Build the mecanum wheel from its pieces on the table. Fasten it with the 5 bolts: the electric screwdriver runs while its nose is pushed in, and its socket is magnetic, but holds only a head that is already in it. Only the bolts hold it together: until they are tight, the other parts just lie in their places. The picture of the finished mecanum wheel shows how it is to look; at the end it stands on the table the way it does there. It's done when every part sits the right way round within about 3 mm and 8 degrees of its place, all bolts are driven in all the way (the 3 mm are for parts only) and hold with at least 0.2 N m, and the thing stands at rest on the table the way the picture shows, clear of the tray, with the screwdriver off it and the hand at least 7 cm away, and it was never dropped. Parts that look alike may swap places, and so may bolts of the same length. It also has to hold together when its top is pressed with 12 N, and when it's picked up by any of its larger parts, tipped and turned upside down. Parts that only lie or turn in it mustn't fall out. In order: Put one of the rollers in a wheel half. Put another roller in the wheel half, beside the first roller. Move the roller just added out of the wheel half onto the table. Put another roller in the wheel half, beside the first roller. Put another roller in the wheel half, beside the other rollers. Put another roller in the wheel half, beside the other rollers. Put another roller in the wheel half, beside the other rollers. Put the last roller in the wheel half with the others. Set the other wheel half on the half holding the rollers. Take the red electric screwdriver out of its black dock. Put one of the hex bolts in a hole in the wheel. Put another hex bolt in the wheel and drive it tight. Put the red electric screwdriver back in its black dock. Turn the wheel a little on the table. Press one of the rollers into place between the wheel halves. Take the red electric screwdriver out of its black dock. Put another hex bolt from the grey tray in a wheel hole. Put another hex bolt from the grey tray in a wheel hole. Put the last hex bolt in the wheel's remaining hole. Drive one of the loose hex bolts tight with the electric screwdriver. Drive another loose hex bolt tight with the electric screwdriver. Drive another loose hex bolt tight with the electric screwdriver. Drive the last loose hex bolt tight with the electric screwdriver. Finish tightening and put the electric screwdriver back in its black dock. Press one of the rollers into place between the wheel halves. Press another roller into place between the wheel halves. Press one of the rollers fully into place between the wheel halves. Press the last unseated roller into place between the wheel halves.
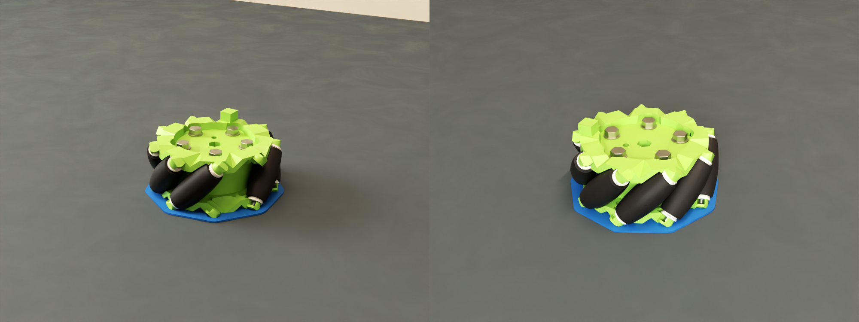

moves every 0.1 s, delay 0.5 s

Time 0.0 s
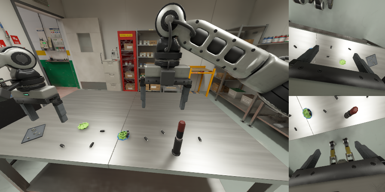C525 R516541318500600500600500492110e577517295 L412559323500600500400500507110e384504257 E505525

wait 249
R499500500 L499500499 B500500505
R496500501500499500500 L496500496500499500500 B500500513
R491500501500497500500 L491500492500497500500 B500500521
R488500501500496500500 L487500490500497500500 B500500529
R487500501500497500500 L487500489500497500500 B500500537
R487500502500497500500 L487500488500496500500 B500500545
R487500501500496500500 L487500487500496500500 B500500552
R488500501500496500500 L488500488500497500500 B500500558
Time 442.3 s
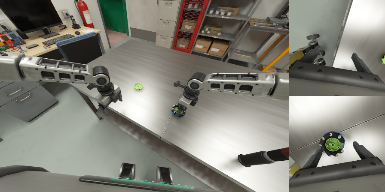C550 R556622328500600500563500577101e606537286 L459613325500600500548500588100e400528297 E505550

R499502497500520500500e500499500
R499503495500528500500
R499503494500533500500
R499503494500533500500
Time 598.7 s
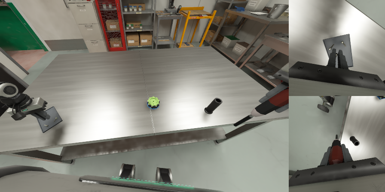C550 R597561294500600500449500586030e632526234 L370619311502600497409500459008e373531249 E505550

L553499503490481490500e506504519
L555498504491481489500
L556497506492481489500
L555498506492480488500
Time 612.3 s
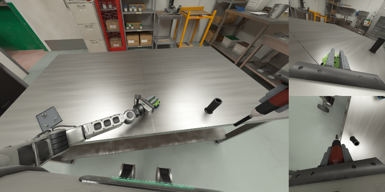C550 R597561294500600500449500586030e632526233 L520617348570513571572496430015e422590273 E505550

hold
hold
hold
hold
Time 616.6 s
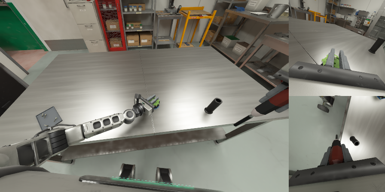C550 R597561294500600500449500586030e632526233 L520615348570513570571498430015e421589274 E505550

L484487515529503522500
L483487514530503522503
L482486512530503522500
L483485511530503522496
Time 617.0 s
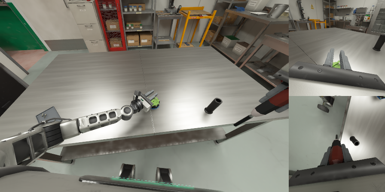C550 R597561294500600500449500586030e632526233 L517608351569510572569522431019e418585278 E505550

L483486510530503521500e488482510
L483487509530504521500
L483487507530504522500
L483487505530504522500
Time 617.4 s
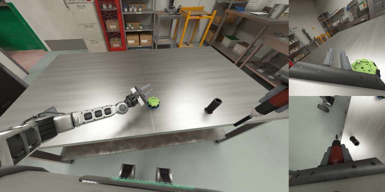C550 R597561294500600500449500586030e632526233 L509603357570502571550569449022e413580281 E505550

L482488504530504522500
L482489503530505522500
L482492501530505523500
L481494500530506523500
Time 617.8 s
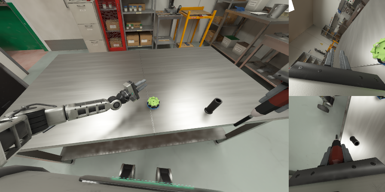C550 R597561294500600500449500586030e632526233 L502597361575494566521597485018e408573285 E505550

L480496499530507523500
L478496498530507523500
L476499497530508523500
L474501497529508523500
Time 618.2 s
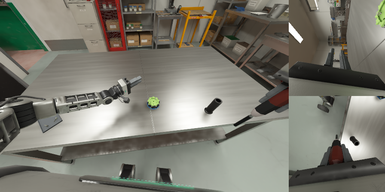C550 R597561294500600500449500586030e632526233 L494592362581492558488595529018e403565287 E505550

L472504496528509523500e489479499
L470506495527510523500
L468508494526510523500
L466510492525511524500
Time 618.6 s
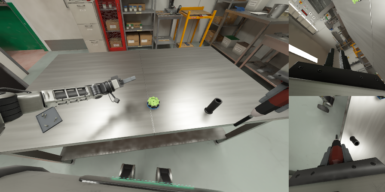C550 R597561294500600500449500586030e632526233 L485590362588498547464564568018e397557287 E505550

L463511491524512524500
L461512491523512524500
L458515490521513524500
L456515489520514525500
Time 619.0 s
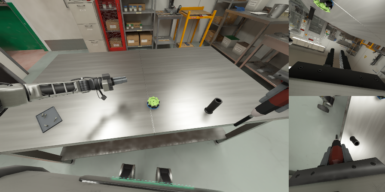C550 R597561294500600500449500586030e632526233 L471592359592515536462510592018e391547285 E505550

L453516489518514524500
L452516489516513523500
L451516488514513522500
L452514487512514521500
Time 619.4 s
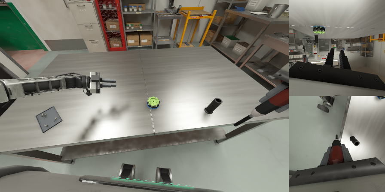C550 R597561294500600500449500586030e632526233 L457597356589534529480471594018e387542282 E505550

L452514486510514521500e493490489
L452514486509513520500
L452512485507513519500
L451512483506513519500
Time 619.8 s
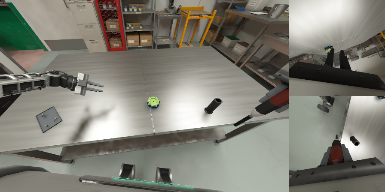C550 R597561294500600500449500586030e632526233 L434604350577560523518445582018e382536275 E505550

L451511482505513519500
L452511481503512518500
L452510480502512517500
L451509479501513517500
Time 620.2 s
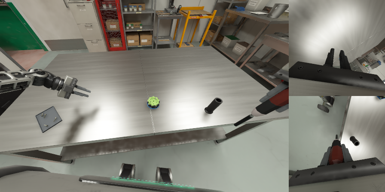C550 R597561294500600500449500586030e632526234 L416609345562576520546444569018e379533271 E505550

L452508478500513517500
L452508477499512517500
L453506476498512516500e497496490
L455504476497512515500
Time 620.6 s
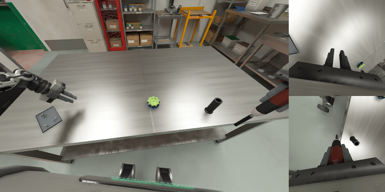C550 R597561294500600500449500586030e632526234 L395614337543589515572457555018e377531265 E505550

L460504477496511514500
L466504480496509512500
L475502485497506509500
L484501490499504506500
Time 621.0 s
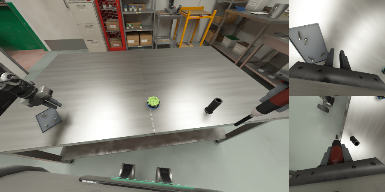C550 R597561294500600500449500586030e632526233 L372618325519598507591480537018e375531259 E505550

L492501496
L497500499
hold
hold
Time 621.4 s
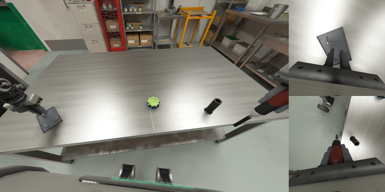C550 R597562294500600500449500586030e632526233 L358620317504600501597496526018e374531256 E505550

hold
hold
hold
hold
hold
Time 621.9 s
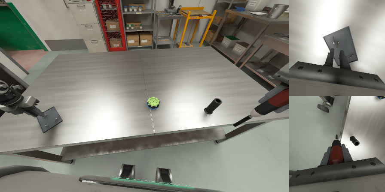C550 R597562294500600500449500586030e632526233 L355620316500600501597500524018e374531254 E505550

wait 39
L500502500
L500505500
L500509499499500500503
L500513499
L501516499500500500496
L501516499
L500514499
L500510500
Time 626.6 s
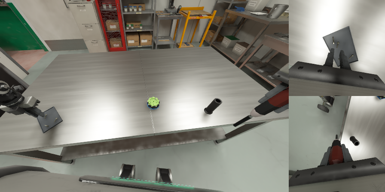C550 R597562294500600500449500586030e632526233 L355621316500600500597500524020e374531255 E505550

L500506500
hold
L500502499
hold
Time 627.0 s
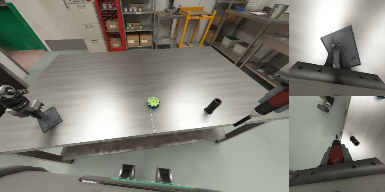C550 R597562294500600500449500586030e632526233 L355628315500600500597500524017e375533258 E505550

hold
hold
hold
hold
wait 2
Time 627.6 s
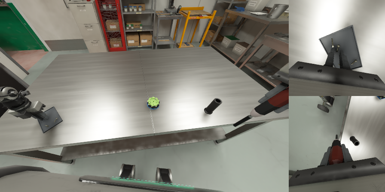C550 R597562294500600500449500586030e632526233 L355630315500600500597500524017e375533259 E505550

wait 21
L500502499500500500483
hold
hold
hold
hold
hold
hold
hold
hold
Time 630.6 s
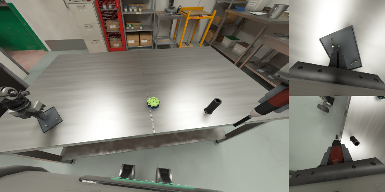C550 R597562294500600500449500586030e632526233 L355630315500600500597500524003e375533259 E505550

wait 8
L500501499
L500499499
L501497499
L503494500
L505494501
L506497501
L506501501
L504504501
L502506500
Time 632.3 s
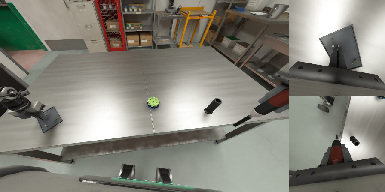C550 R597562294500600500449500586030e632526233 L355629315500600500597500524003e375533259 E505550

L501505500
L500503500
L500502500
hold
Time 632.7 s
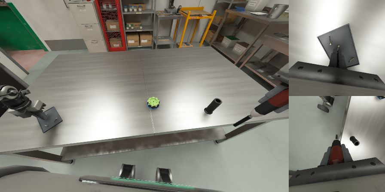C550 R597562294500600500449500586030e632526233 L358628315500600500597500524003e374533257 E505550

L500501499
hold
hold
hold
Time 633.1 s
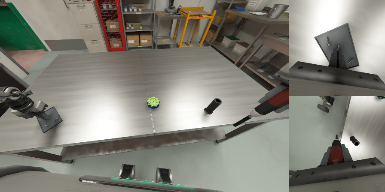C550 R597562294500600500449500586030e632526233 L358630316500600500597500524003e375533259 E505550

hold
L500501500500500500515
L500501500500500500513
L501501500
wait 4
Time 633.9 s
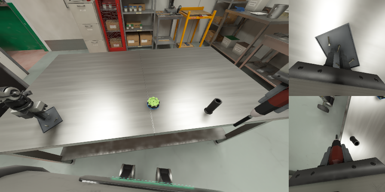C550 R597562294500600500449500586030e632526233 L358630315500600500597500524017e375533259 E505550

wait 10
L500498500
L500495500
L500489501
L500486501500500500505
L499484501
L499485501500500500497
L500488501
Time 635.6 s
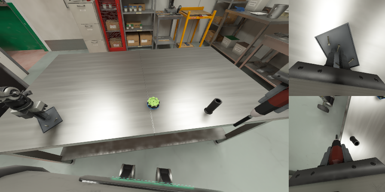C550 R597562294500600500449500586030e632526233 L358629315500600500597500524016e375533258 E505550

L500492501
hold
hold
hold
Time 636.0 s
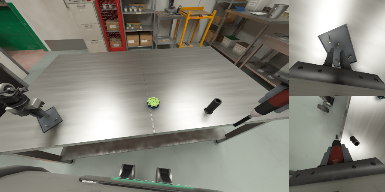C550 R597562294500600500449500586030e632526233 L358623316500600500597500524021e374532255 E505550

hold
hold
hold
hold
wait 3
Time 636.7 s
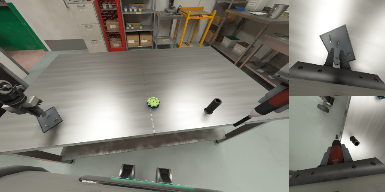C550 R597562294500600500449500586030e632526233 L358620316500600500597500524018e374531254 E505550

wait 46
L499501501
L498503503
L498507507
L497512511500499500500
L497515513
L498516511
L499514508
L499510504
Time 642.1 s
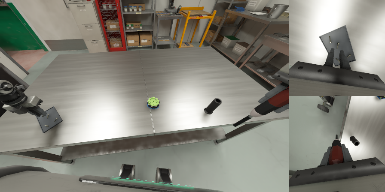C550 R597562294500600500449500586030e632526233 L357622317500600500597500524018e374532256 E505550

L499506501
L500503500
hold
hold
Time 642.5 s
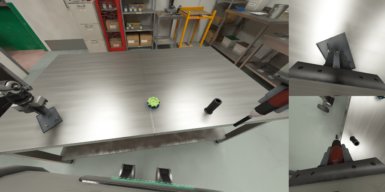C550 R597562294500600500449500586030e632526233 L357628322500600500597500524018e376534263 E505550

L500502500
hold
hold
hold
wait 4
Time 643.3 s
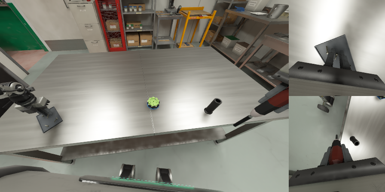C550 R597562294500600500449500586030e632526233 L356630322500600500597500524018e377535266 E505550

hold
hold
hold
hold
hold
hold
hold
hold
hold
hold
hold
hold
hold
hold
hold
hold
hold
hold
hold
hold
hold
L500502500500500500482
L500501500
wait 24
L500498499
L500493500
L501485501
L503480502500499498500
L511480504500498496500
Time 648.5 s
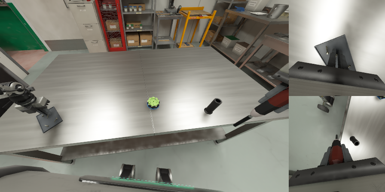C550 R597562294500600500449500586030e632526233 L356630322500600500597500524008e377535266 E505550

L521484507501497493500
L534491512502495489500
L543498515502493486500
L548502516502492485500
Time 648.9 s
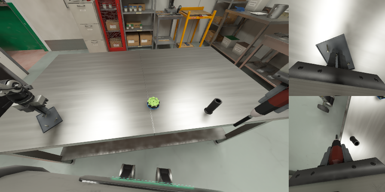C550 R597562294500600500449500586030e632526233 L357625323500600500597500525008e376534264 E505550

L551503515501492484500
L551501513500492483500e504501510
L551498513500491482500
L552495513499490482500
